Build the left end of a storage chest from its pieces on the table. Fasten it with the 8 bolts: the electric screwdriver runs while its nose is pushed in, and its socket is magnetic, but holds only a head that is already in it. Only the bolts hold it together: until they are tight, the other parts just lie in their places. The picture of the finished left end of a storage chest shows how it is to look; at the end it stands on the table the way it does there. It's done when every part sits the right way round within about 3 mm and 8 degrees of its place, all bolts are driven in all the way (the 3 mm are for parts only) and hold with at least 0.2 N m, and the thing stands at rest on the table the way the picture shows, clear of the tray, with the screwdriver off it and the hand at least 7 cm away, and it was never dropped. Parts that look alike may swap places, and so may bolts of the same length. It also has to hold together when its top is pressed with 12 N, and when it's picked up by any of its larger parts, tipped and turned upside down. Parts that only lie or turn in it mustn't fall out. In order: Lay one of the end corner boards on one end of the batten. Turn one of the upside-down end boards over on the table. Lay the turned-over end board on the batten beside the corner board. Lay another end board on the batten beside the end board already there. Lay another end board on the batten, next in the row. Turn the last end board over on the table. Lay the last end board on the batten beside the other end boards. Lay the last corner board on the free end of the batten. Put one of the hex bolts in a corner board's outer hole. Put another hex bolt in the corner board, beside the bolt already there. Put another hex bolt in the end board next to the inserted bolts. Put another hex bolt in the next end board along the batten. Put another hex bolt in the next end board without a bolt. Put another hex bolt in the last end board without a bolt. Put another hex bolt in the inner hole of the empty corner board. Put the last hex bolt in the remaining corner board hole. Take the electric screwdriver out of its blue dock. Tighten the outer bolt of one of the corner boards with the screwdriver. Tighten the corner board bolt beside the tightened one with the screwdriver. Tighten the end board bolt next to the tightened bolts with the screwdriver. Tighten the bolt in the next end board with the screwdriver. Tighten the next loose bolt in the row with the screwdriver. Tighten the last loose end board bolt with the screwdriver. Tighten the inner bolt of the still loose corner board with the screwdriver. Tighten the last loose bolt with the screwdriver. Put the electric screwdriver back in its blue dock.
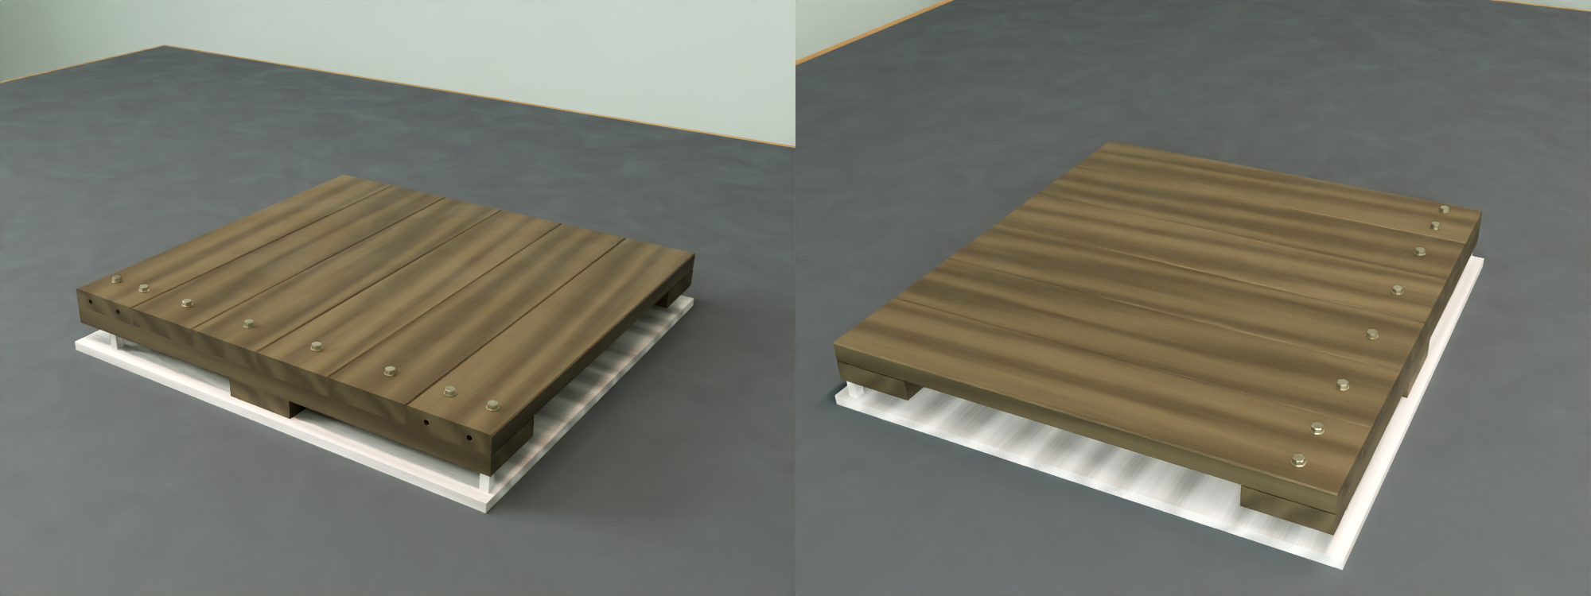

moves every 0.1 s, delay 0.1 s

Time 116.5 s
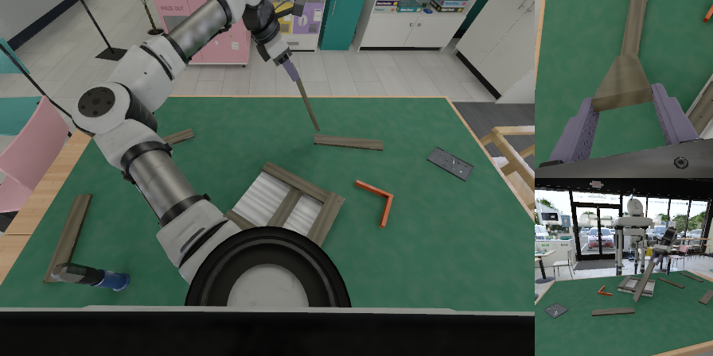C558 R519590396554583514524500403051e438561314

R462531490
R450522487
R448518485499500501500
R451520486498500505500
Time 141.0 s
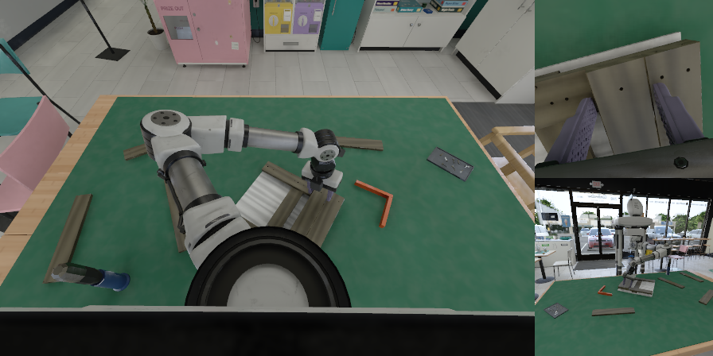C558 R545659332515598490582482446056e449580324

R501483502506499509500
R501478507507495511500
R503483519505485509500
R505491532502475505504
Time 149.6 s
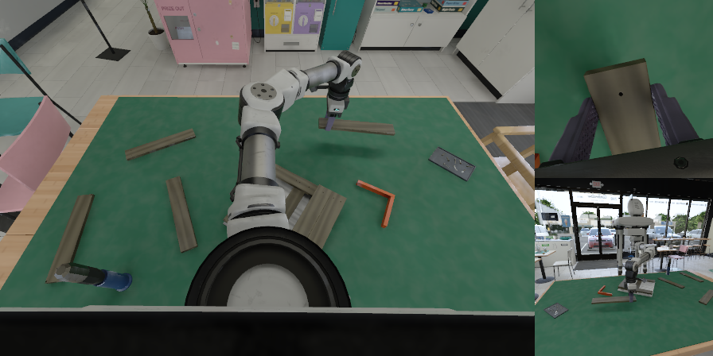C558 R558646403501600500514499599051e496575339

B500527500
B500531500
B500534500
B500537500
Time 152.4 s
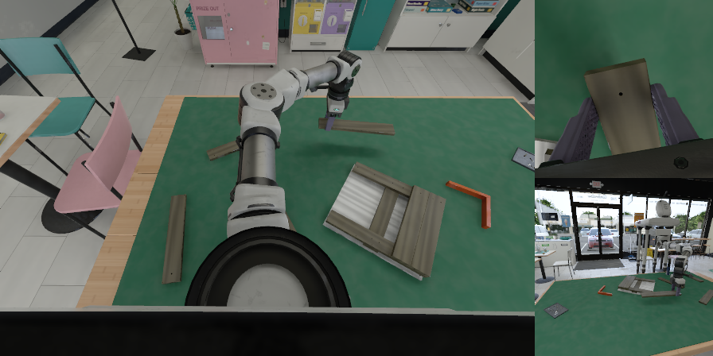C558 R558646403501600500514499599051e496575339

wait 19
R503500497500503500500
R506500493500506500500
R512500487500511500500
R517499482500517499500
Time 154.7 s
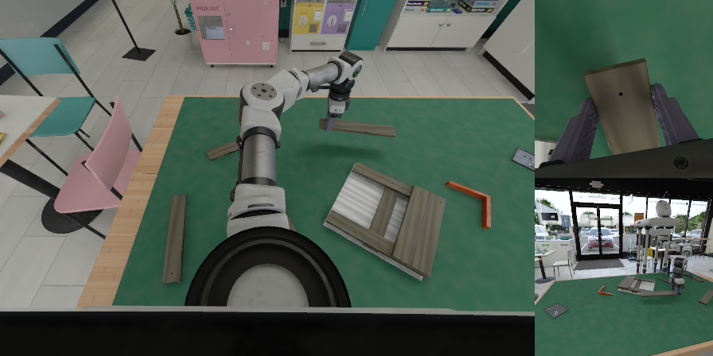C558 R560646402500600500517500598051e496575339

R524499474500524499500
R529500468500528500500
R532501464500531500500
R533501463499532500500
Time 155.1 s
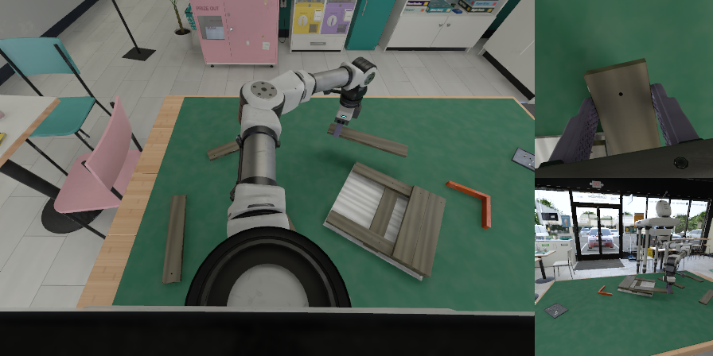C558 R569646392501600501547499588051e496574339

R533500462499533499500
R534500462500533499500
R533501462500533500500
R533501463500533500500
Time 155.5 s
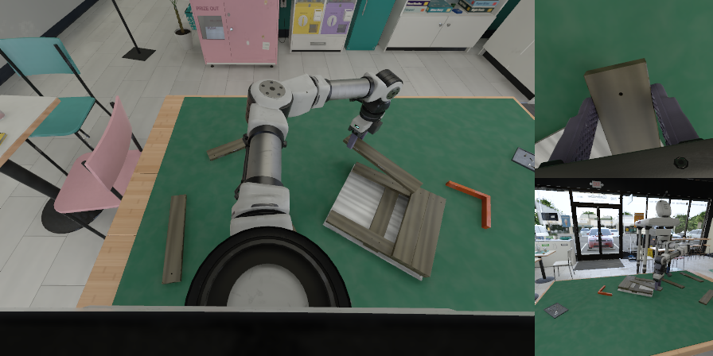C558 R582646377501600500581499558051e501574339

R533501463500533500500
R533500463499533499500
R533500463499532500500
R532500463499532500500
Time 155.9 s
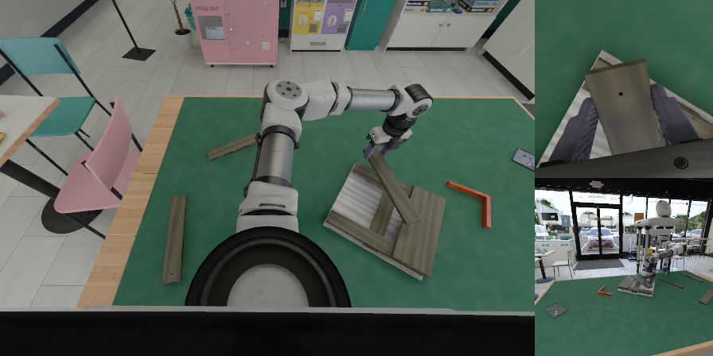C558 R596647362501600501599499514051e509574339

R532501464500532500500
R530502466500531499500
R526504470500526500500
R520508477499520500500
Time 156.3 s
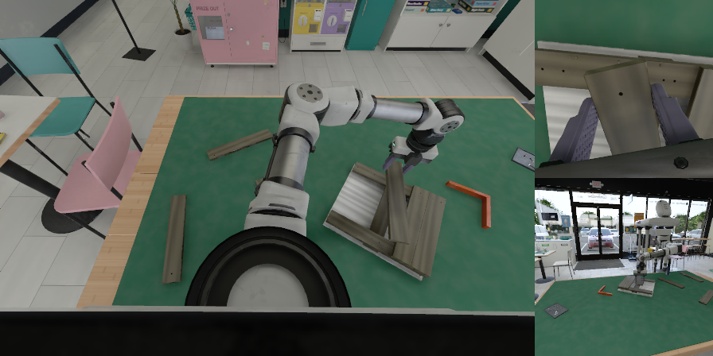C558 R609647347501600500595499469051e519575337

R513516486499512500500
R506522494500506500500
R502521498
R500515500
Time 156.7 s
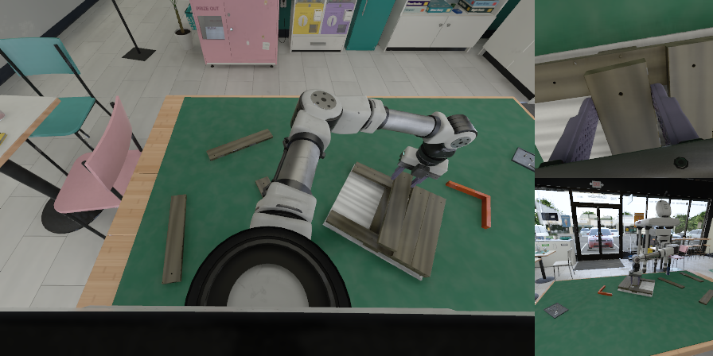C558 R615653341501600500587499451051e525578336

R500508501
hold
hold
hold
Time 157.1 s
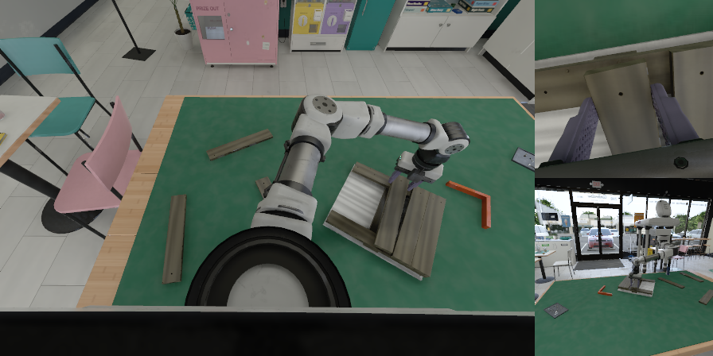C558 R615657341501600500587500451051e526580335

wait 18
R500501499
R501504498
R502505497
R503505497500500500500
R502504498
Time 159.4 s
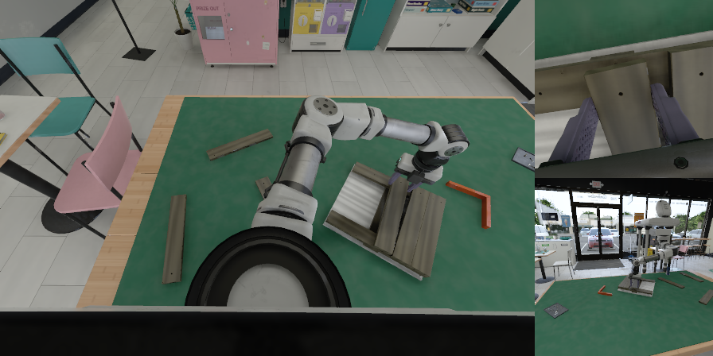C558 R616659340501600500587500451051e526581335

R501504499
R501504500
R501504500
hold
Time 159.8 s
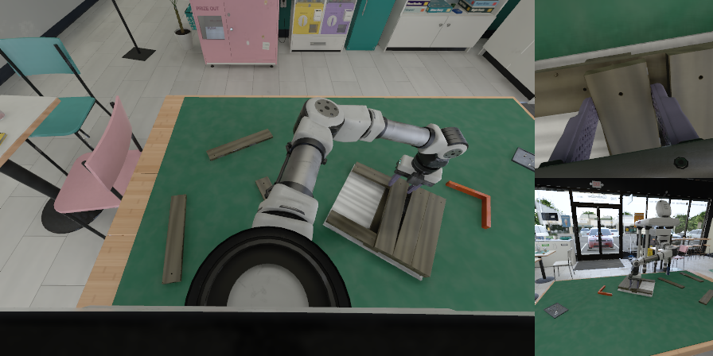C558 R616661340501600500587499451051e527582335

R500501500501500499500
hold
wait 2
R500500500501500500515
R500500500501500500505
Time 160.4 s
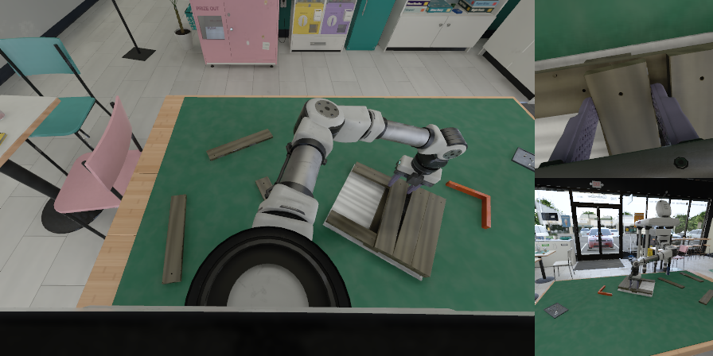C558 R616661340501600500587499451051e527582335

hold
hold
hold
hold
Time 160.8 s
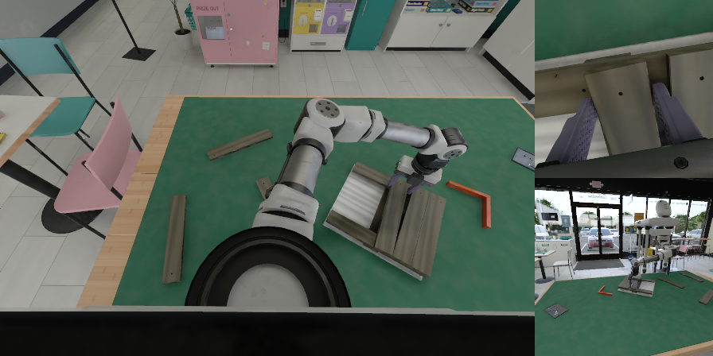C558 R616661340500600500587500451056e528582335

R500500501500500498500
R501499501498500496500
R501497501495501493500
R501495501493501490500
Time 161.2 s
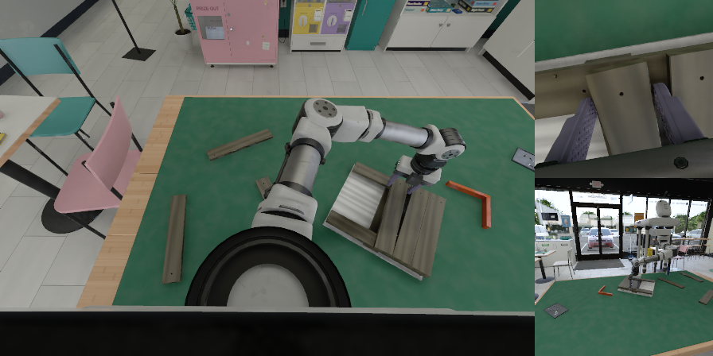C558 R616661340503600500587497451056e526582335

R502496500493502490500
R504498498496502494500
R506499496498502497500
R507500495500502499500
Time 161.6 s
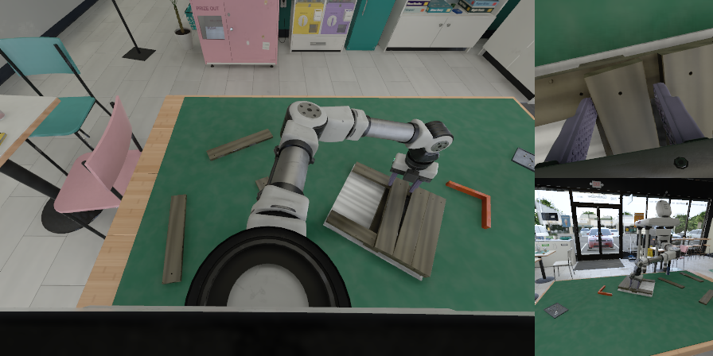C558 R617660340515599491585483449056e520585337

R506500495500503500500
R505500496
R503500498
R503500498500501500500
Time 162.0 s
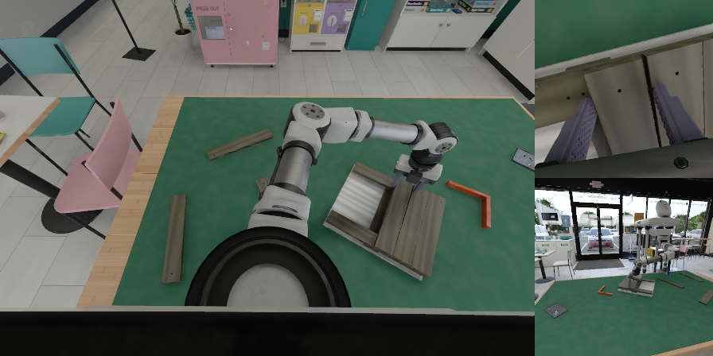C558 R620659338515598491583482447056e522586336

R502500498
hold
hold
R499500500
R498500501
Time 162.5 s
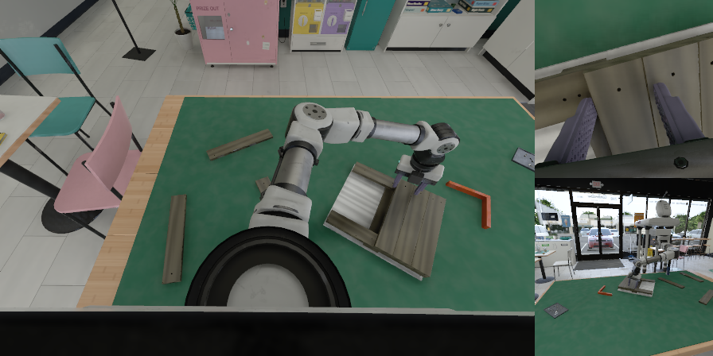C558 R620659337515598491582483446056e523585336

hold
hold
hold
hold
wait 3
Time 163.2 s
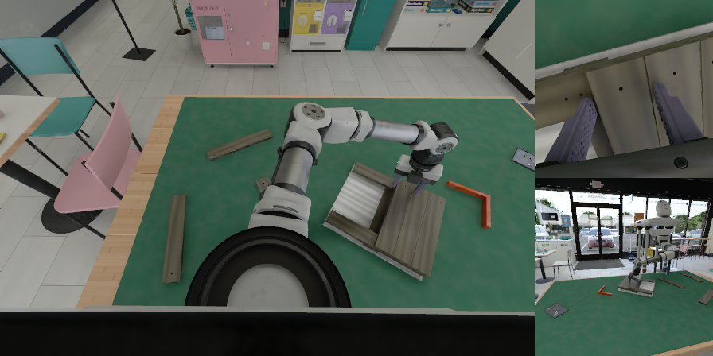C558 R620659338515598491582482446056e522586336

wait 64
R500499500
R500495500501500502500
R499489500503500505500
R496481500506499510500
R486478501507497511500
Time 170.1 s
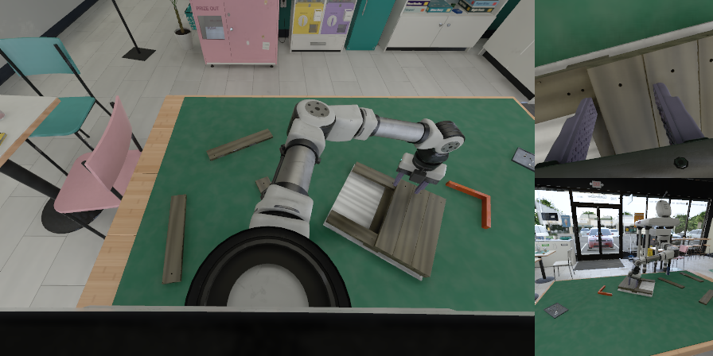C558 R620657338510599493583488446056e524584336

R469484502505493508500
R452493505502489504503
R445498505500487502500
R444500504500487501505e447497507
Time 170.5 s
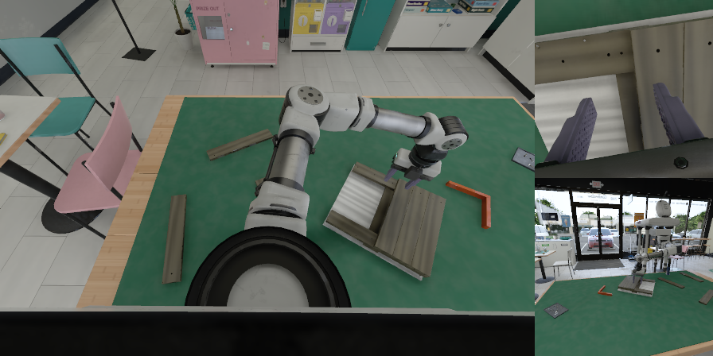C558 R606651339501600500589499455056e519576337

R444500503500487500500
R444500504499487500508
R444498505499487500500
R444501504499487501500
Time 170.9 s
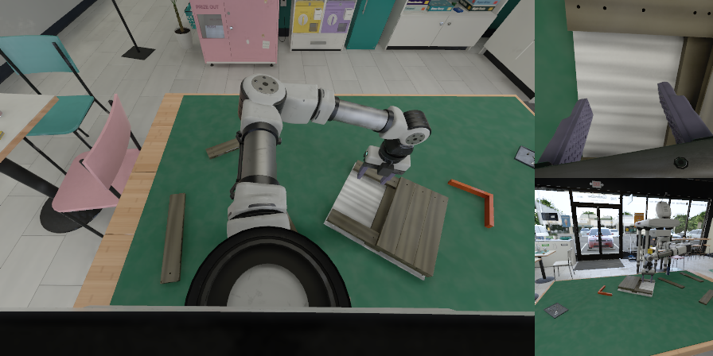C558 R583648341501600500596499472064e496571339

R444501504500487501500
R444501505500487500505
R444501504500487500500
R444501504499488500500
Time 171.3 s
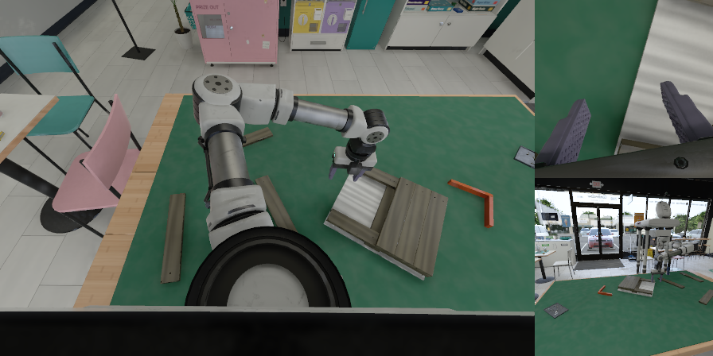C558 R560649342501600500600499490069e475569336

R444500504499488501500e450498478
R444499505499487501503
R445499505500487500500
R445501505500487500500
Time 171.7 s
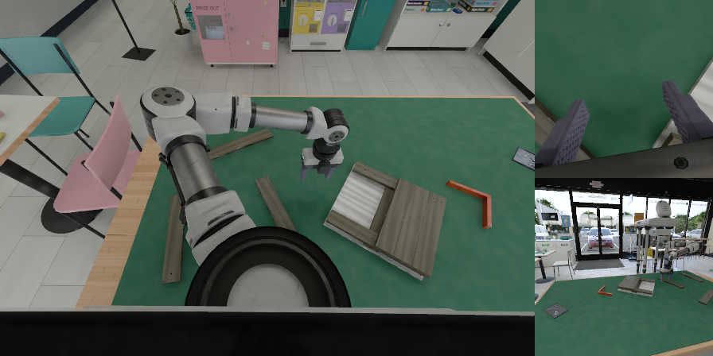C558 R537650344501600499600499508072e454569327

R444500505500487501500
R444500504500487501500
R446500504500488500500
R449500504500488500500
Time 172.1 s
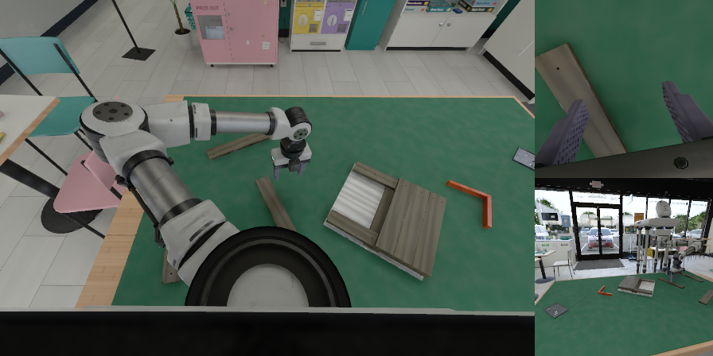C558 R514650346501600500597499526072e436566313

R456502504499490500500
R466507503499492500500
R480516502
R491522501500498501500
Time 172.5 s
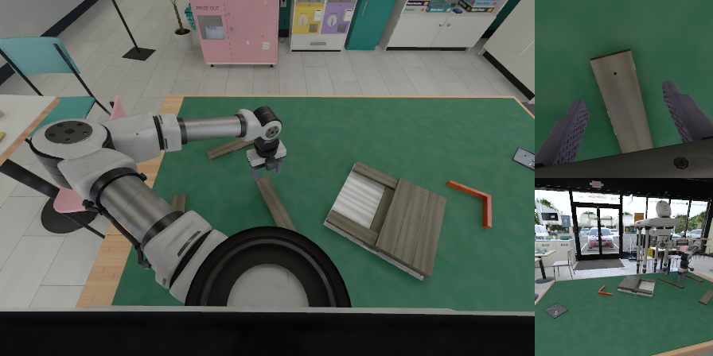C558 R498652347501600499592499539072e426566301

R497521500
R499515500
hold
hold
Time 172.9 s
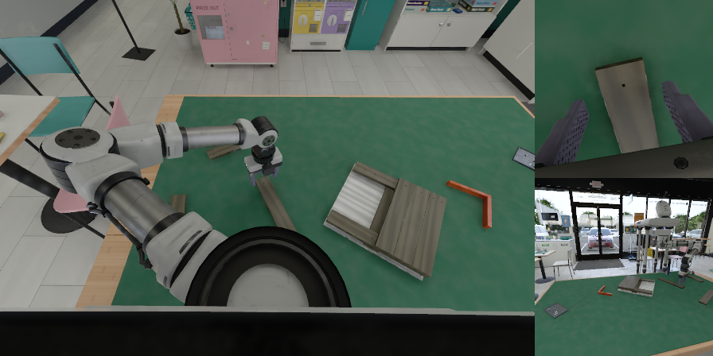C558 R496660347501600499592500539072e426569301

hold
R500500500
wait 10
R501503499500500500495
R502507496
R503512495500500500491
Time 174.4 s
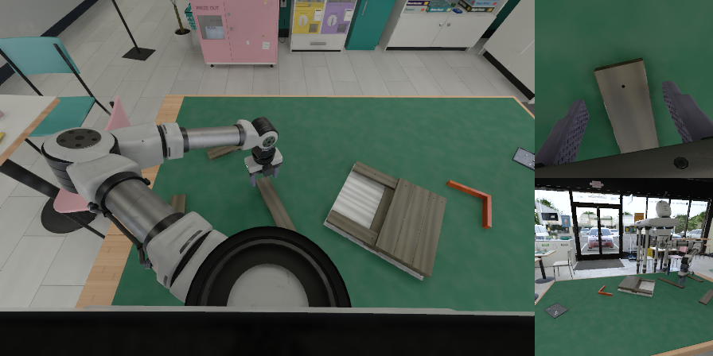C558 R497660347501600499592500539072e426570301

R503516495
R502516497
R500514498
R500510499
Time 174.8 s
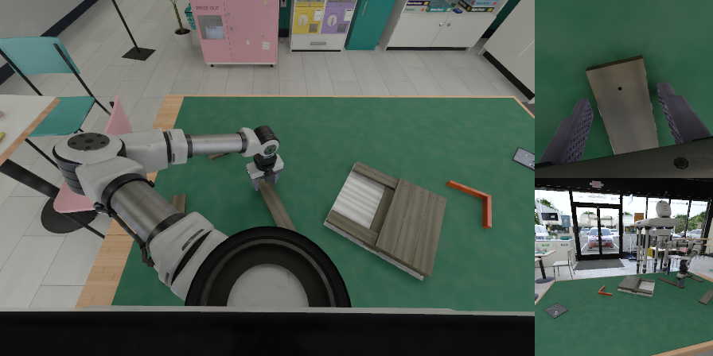C558 R498666345500600499592500539063e426573302

hold
R500501500
hold
R499500500500500500460
R500500500500500500460
R500500500500500500460
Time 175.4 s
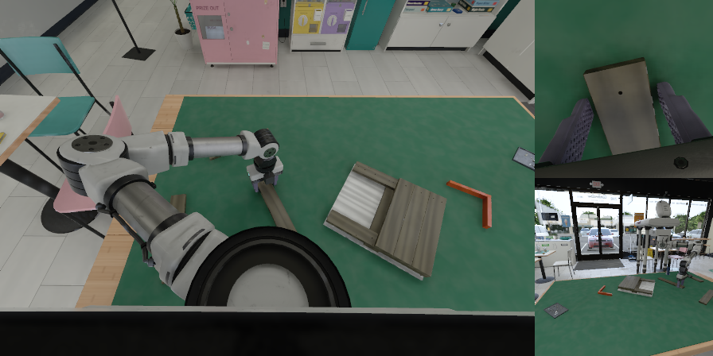C558 R497668345501600499592500539063e426575302

hold
R500500500500500500460
R500500500500500500490
R500500500500500500490
R500500500500500500490
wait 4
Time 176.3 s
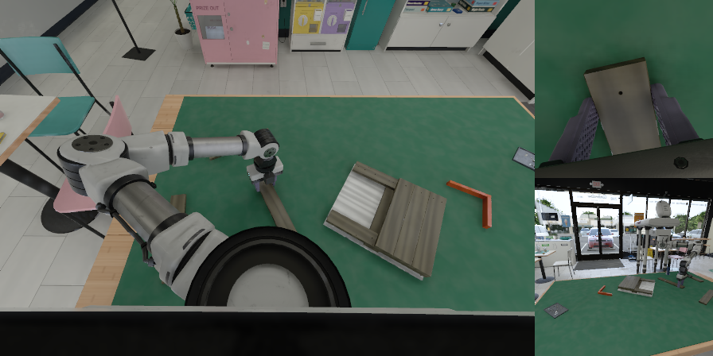C558 R497668345500600499592500539051e426575302

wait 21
R500496500
R500490500
R500478500
R501466499
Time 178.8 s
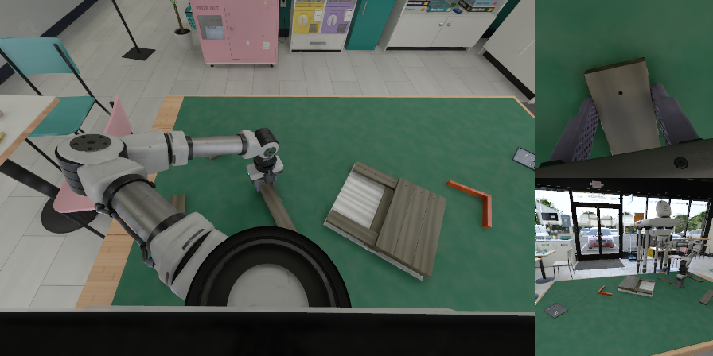C558 R497667345500600499592500539051e426573302

R508458500500502500500
R519455501500505500500
R535466502500508500500
R547482502499511500500
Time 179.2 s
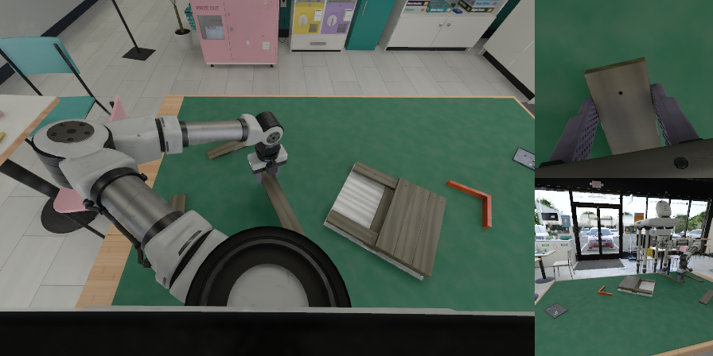C558 R501651346500600500593500537051e427565302

R555495501499514500500e534506540
R558499501500515499500
R558500501500514499500
R557501501500514500500
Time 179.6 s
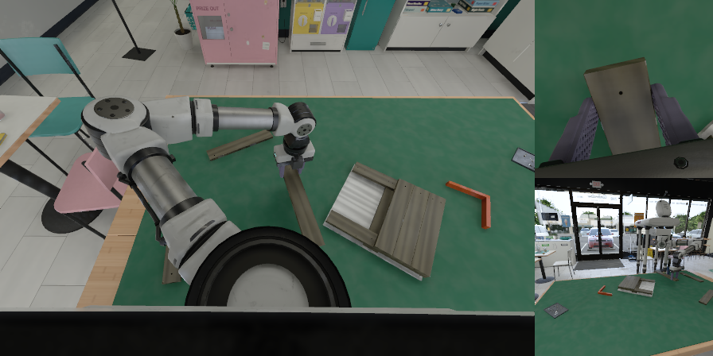C558 R522648346500600499598500519051e440566316

R557500502500514500500
R557500501500514499500
R557499501500514499500
R557499501500514499500
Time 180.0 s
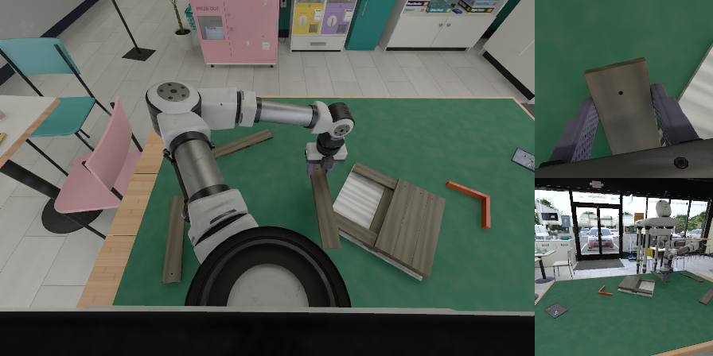C558 R545648347500600499600500500051e459568329

R557499501500514500500
R557500501500514500500
R557500501501515499500
R557499501501514499500
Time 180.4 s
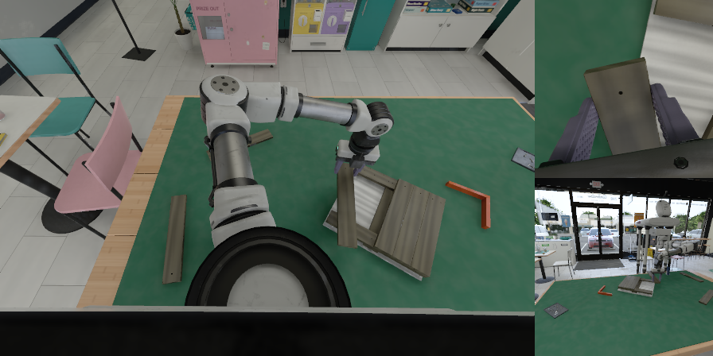C558 R568648347500600499598500480051e481570337

R556499500500514499500
R554500500500514500500
R548502501500512500500
R539504501500510500500
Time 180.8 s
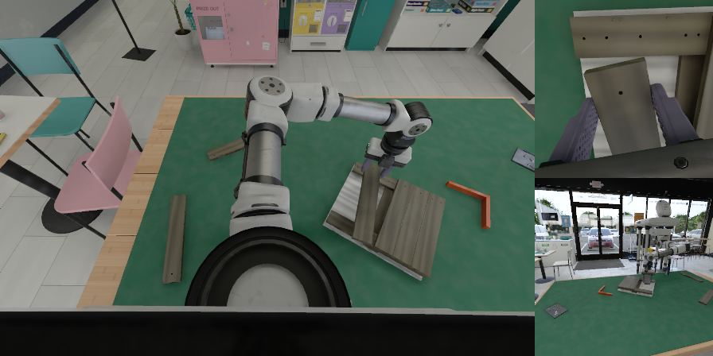C558 R591648347500600500592500460051e502572339

R526511501500506499500
R514520501500504499500
R505523501
R501519500
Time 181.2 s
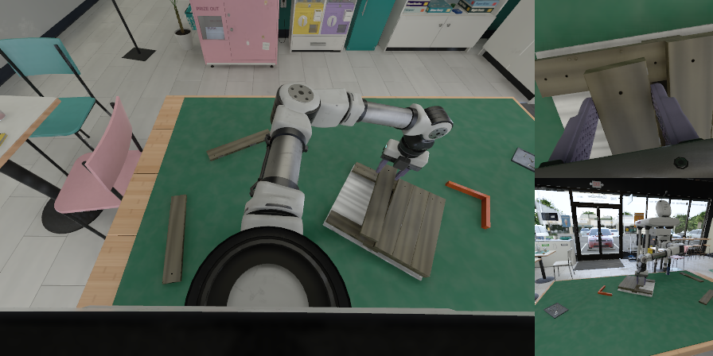C558 R603652347501600500587499451051e514576338

R500511500
hold
hold
hold
